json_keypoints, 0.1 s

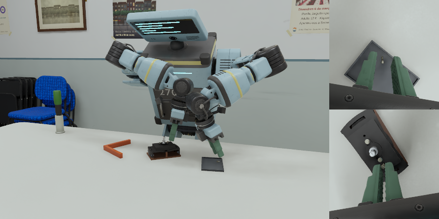R 431 67 71, 6 -20 -98, -96 -28 -1, 6. L 462 255 44, -25 34 -91, 80 60 0, 24. Base. Camera 1408 363 397, -93 -31 -20, -32 95 0
{"right": {"points": [423.2, 90.6, 188.2, 443.4, 70.3, 70.9, 418.3, 63.0, 70.8]}, "left": {"points": [492.2, 213.8, 153.1, 479.3, 267.6, 44.4, 444.0, 241.5, 44.5]}, "base": [0.0, 0.0, 0.000]}

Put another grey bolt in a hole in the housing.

{"right": {"points": [422.6, 90.4, 185.8, 442.0, 70.3, 68.5, 419.3, 63.8, 68.2]}, "base": [0.0, -0.1, 0.000]}
